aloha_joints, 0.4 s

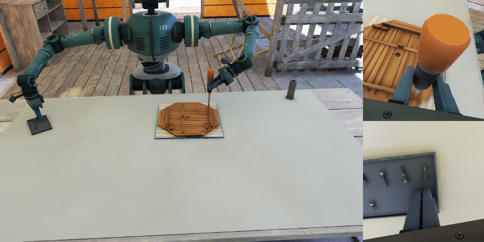R joints 12 84 -27 78 -92 74 -138, 356 -601 15, 0 2 -100, -79 -62 -1, 2. L joints 11 97 -30 113 -33 62 -95, 333 291 150, 0 -80 -60, -100 -1 0, 29. Torso joints 332. Base. Camera 1610 95 793, -83 3 -55, 5 100 -1
[0.194, 1.692, -0.524, 1.972, -0.575, 1.077, -1.650, 0.26, 0.206, 1.464, -0.478, 1.360, -1.602, 1.287, -2.407, 0.02, 0.332, 0.000, 0.000, 0.000]

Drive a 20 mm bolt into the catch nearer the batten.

[0.326, 1.660, -0.647, 1.967, -0.615, 1.088, -1.631, 0.00, 0.207, 1.461, -0.478, 1.360, -1.605, 1.287, -2.406, 0.00, 0.333, 0.000, 0.000, 0.000]
